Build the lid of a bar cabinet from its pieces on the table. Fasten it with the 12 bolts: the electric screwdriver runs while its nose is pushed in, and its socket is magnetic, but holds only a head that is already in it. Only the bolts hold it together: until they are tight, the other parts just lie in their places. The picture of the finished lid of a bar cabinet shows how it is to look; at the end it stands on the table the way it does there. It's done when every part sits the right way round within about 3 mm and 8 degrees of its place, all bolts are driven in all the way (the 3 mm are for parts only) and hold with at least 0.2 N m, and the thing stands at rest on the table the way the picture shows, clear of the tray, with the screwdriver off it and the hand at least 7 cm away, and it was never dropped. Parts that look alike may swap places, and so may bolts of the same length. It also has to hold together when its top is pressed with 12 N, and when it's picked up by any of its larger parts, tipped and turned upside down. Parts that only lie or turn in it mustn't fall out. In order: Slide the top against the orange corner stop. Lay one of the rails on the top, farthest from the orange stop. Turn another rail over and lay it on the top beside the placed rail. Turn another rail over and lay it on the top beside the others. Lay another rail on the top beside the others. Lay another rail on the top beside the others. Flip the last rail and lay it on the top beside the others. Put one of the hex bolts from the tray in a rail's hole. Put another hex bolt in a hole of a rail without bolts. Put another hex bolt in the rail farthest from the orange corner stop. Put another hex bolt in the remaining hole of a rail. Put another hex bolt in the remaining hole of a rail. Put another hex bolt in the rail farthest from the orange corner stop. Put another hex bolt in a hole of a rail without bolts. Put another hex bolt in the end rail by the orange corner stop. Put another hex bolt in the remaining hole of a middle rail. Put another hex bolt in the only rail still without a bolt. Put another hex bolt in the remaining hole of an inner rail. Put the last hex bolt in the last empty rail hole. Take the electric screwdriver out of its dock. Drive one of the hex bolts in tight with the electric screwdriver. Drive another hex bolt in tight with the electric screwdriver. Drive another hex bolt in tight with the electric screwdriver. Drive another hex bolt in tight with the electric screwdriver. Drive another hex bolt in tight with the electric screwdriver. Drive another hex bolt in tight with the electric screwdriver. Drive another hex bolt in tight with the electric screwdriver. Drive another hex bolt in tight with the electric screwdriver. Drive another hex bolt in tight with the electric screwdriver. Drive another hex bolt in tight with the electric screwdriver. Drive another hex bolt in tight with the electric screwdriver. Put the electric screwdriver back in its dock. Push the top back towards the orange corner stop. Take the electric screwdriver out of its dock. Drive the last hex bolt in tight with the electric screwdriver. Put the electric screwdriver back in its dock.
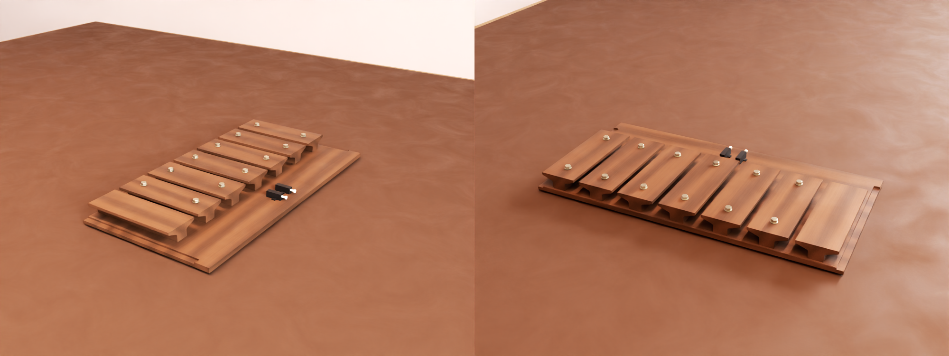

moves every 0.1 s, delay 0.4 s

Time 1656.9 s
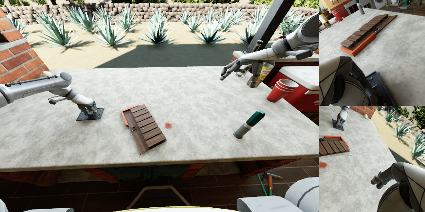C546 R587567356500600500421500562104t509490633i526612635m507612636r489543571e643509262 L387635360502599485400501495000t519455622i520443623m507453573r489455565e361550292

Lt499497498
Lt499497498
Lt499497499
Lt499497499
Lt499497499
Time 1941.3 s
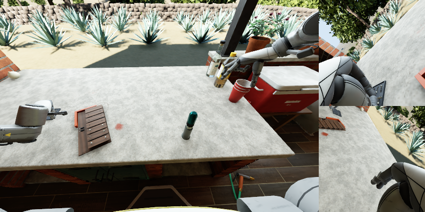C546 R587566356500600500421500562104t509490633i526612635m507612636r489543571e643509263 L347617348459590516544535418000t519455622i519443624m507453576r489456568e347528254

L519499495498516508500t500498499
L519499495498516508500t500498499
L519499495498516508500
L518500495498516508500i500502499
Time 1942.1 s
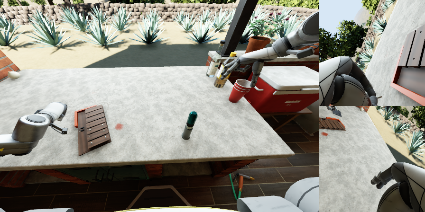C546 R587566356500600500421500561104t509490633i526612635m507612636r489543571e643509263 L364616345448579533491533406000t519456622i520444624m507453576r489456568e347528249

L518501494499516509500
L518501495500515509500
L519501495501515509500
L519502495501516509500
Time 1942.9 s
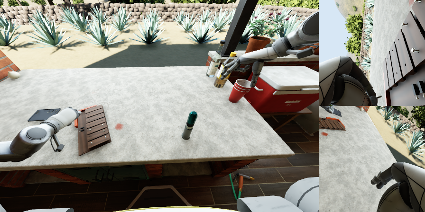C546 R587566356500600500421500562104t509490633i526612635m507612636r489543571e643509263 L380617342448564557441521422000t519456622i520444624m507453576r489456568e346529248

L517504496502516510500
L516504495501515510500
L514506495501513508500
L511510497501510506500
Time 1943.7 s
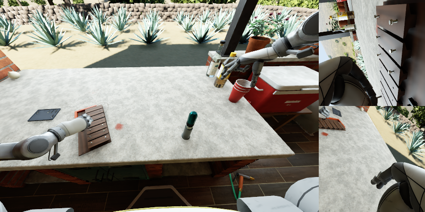C546 R587566356500600500421500562104t509490633i526612635m507612636r489543571e643509263 L395620339463548579410502457000t519456622i520444624m507453576r489456568e346531250

L500501499
L500501499
L500501499
L500501499
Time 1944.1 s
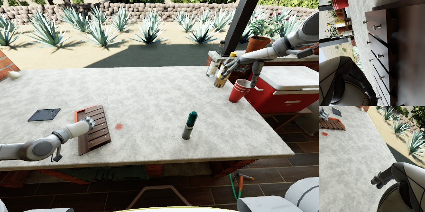C546 R587566356500600500421500562104t509490633i526612635m507612636r489543571e643509263 L396624339465547581408500461000t519456622i519444624m507453576r489456568e346533253

hold
L500500499
hold
hold
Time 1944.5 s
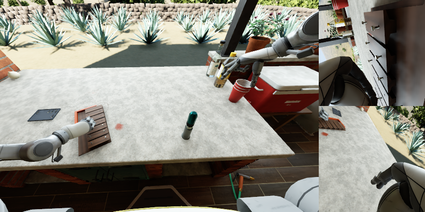C546 R587566356500600500421500562104t509490633i526612635m507612636r489543571e643509263 L396625339465547581408500460000t519456622i519444624m507453576r489456568e346534254

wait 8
Li500502498
hold
hold
hold
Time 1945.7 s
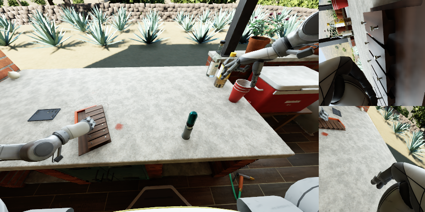C546 R587566356500600500421500562104t509490633i526612635m507612636r489543571e643509263 L396625339465547581408500460000t519456622i519444624m507453576r489456568e346534254

hold
hold
hold
hold
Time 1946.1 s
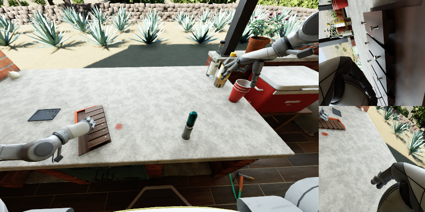C546 R587566356500600500421500562104t509490633i526612635m507612636r489543571e643509263 L396625339465547581408500460000t519456622i520444624m507453576r489456568e346534254

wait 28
L500499499501500499500
L500500498502499497500
L500500498503498495500
L500500498504498494500
L500501498503499496500
L501502499501500498500
L501501500501500499500
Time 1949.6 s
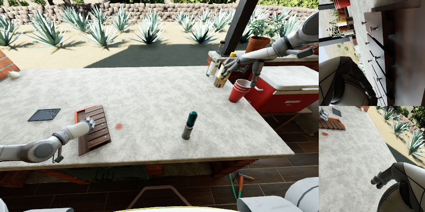C546 R587566356500600500421500562104t509490633i526612635m507612636r489543571e643509263 L396626339466547581409504459000t519456622i520444624m507453576r489456568e346534254

L500501500
hold
L500500499
L500500499
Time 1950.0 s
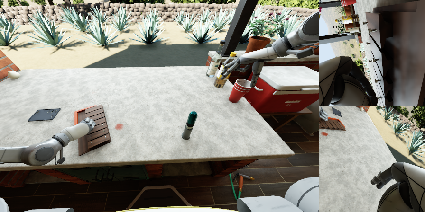C546 R587566356500600500421500562104t509490633i526612635m507612636r489543571e643509263 L396626339467546582410510458000t519456622i520444624m507453576r489456568e346536255

hold
L500500499
L500500499t500498500
L500501499
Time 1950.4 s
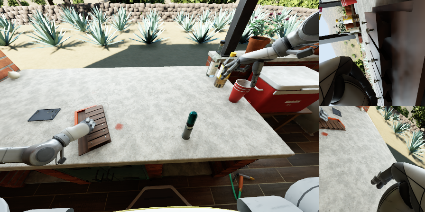C546 R587566356500600500421500562104t509490633i526612635m507612636r489543571e643509263 L396627339467546583410510459000t519456622i520444624m507453576r489456568e346537255

hold
Lt500498499
Lt500498499
Lt500498499
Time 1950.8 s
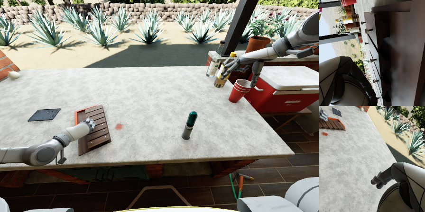C546 R587566356500600500421500562104t509490633i526612635m507612636r489543571e643509263 L396627339467546583410510458000t519456622i520444624m507453576r489456568e346537256

Lt500498499
Lt500498499
Lt500498499
L500499499t500498499
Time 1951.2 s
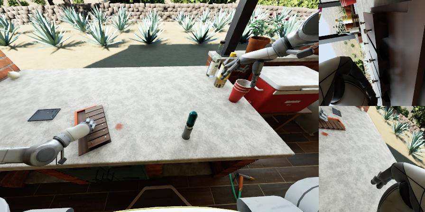C546 R587566356500600500421500562104t509490633i526612635m507612636r489543571e643509263 L396628339467546583410510458000t519455623i520444623m507453576r489456568e346537256

L500498499t500498499
L500497499t500498499
L500496499i500502500
L500496499
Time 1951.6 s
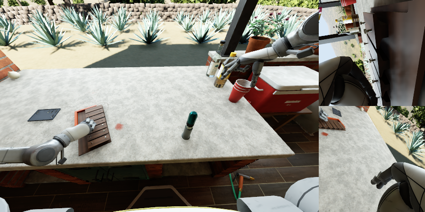C546 R587566356500600500421500562104t509490633i526612635m507612636r489543571e643509263 L396628339467546583410510458000t519456623i520444623m507453576r489456568e346537256

L500497500
L500497500t500497499
Lt500497499
Lt500497499
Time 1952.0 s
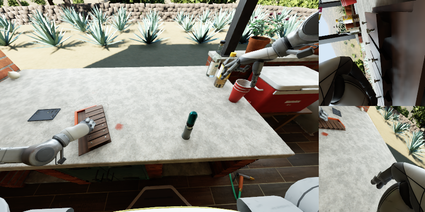C546 R587566356500600500421500562104t509490633i526612635m507612636r489543571e643509263 L396626339467546583410510458000t519456623i520444624m507453576r489456568e346537255

L501499499t500497499
Lt500497499
hold
hold
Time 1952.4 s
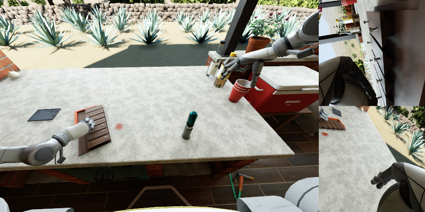C546 R587566356500600500421500562104t509490633i526612635m507612636r489543571e643509263 L396626339467546583410510458000t519456623i520444624m507453576r489456568e346536255

hold
hold
L500499499
hold
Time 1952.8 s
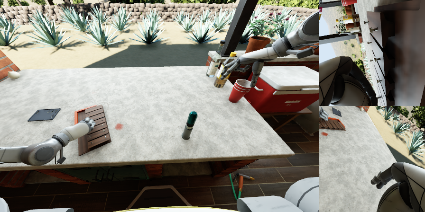C546 R587566356500600500421500562104t509490633i526612635m507612636r489543571e643509263 L396626339467546583410510458000t519456623i520444624m507453576r489456568e346536255

hold
hold
hold
hold
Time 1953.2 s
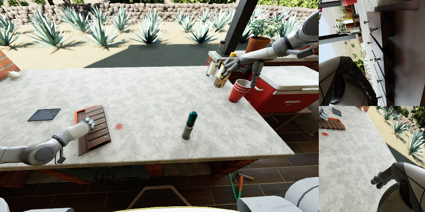C546 R587566356500600500421500562104t509490633i526612635m507612636r489543571e643509263 L396626339467546583410510458000t519456623i520444624m507453576r489456568e346536255

hold
hold
hold
hold
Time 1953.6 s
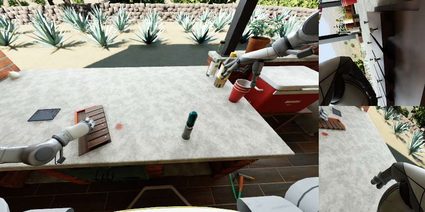C546 R587566356500600500421500562104t509490633i526612635m507612636r489543571e643509263 L396626339467546583410510458000t519456623i520444624m507453576r489456568e346536255

hold
hold
hold
hold
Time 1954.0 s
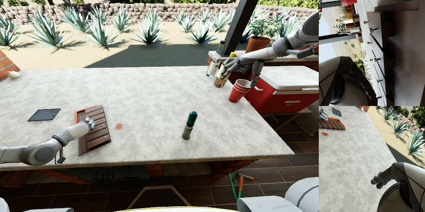C546 R587566356500600500421500562104t509490633i526612635m507612636r489543571e643509263 L396626339467546583410510458000t519456623i520444624m507453576r489456568e346536255

hold
hold
hold
hold
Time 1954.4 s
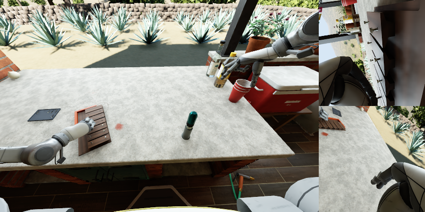C546 R587566356500600500421500562104t509490633i526612635m507612636r489543571e643509263 L396626339467546583410510458000t519456623i520444624m507453576r489456568e346536255

hold
hold
hold
hold
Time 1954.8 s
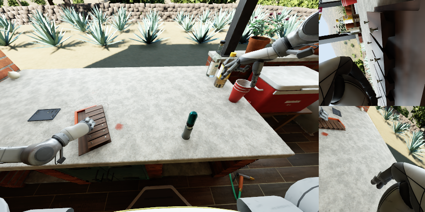C546 R587566356500600500421500562104t509490633i526612635m507612636r489543571e643509263 L396626339467546583410510458000t519456623i520444624m507453576r489456568e346536255

hold
hold
hold
hold
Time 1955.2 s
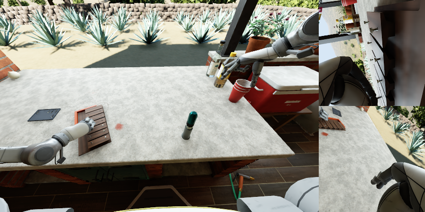C546 R587566356500600500421500562104t509490633i526612635m507612636r489543571e643509263 L396626339467546583410510458000t519456623i520444624m507453576r489456568e346536255

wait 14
L501499499499501502500
L501500498499501504500
L501500498499502506500
L501500499499502506500
L500500500499501504500
L500501500499500502500
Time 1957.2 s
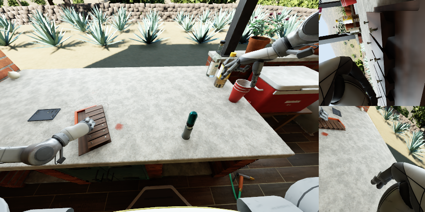C546 R587566356500600500421500562104t509490633i526612635m507612636r489543571e643509263 L396626339467546582409509459000t519456623i520444624m507453576r489456568e346536254

L500501499
L500501499
hold
hold
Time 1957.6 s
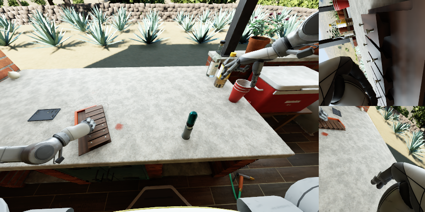C546 R587566356500600500421500562104t509490633i526612635m507612636r489543571e643509263 L397626339466545583408501461000t519456623i520444624m507453576r489456568e346536255

L501500500
hold
L500500499
L499500499
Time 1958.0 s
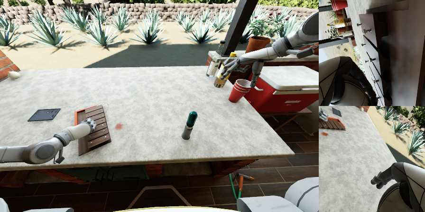C546 R587566356500600500421500562104t509490633i526612635m507612636r489543571e643509263 L396627339465545582408500461000t519456623i520444624m507453576r489456568e346536255

L500500499
L501500499
hold
L500500499
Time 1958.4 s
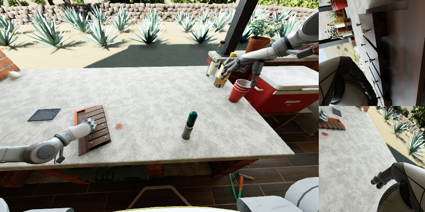C546 R587566356500600500421500562104t509490633i526612635m507612636r489543571e643509263 L397627339465545582408500461000t519456623i520444624m507453576r489456568e346536255

hold
hold
hold
hold
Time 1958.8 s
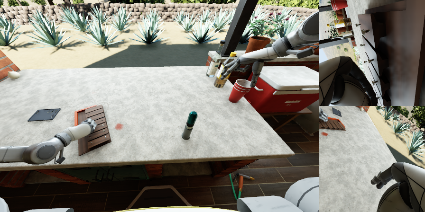C546 R587566356500600500421500562104t509490633i526612635m507612636r489543571e643509263 L397628339465545582408500461000t519456623i520444624m507453576r489456568e346536256

Li500501499
hold
L500500499m500500501
L500501499t500498499
L500501498
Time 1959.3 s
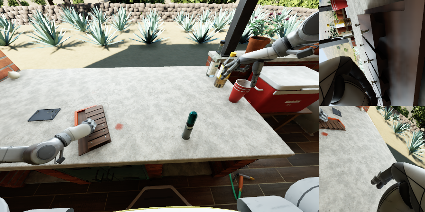C546 R587566356500600500421500562104t509490633i526612635m507612636r489543571e643509263 L397628339465545582408500461000t519456623i520444624m507453576r489456568e346537256

L500501498t500499500i500501500
Lt500501500i500499500m500500499
hold
Lt500502500i500498500m500500501r500500501
